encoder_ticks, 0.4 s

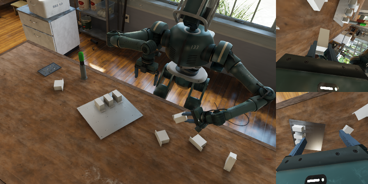R joints 98 31 -75 105 -78 106 -103, 406 -98 272, 0 0 -100, 0 100 0, 110. L joints 64 65 -76 103 -52 65 9, 401 175 115, -15 -77 -62, -16 -60 78, 32. Torso joints 333. Base. Camera 1294 326 1091, -65 -34 -68, -51 86 5
3166,2402,1192,3248,1164,3257,877,110,2777,2787,1180,3223,1455,2785,2151,32,333,0,0,2048

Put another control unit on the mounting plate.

3166,2402,1192,3249,1164,3256,877,110,2785,2604,1201,3187,1359,2757,1972,0,333,0,0,2048
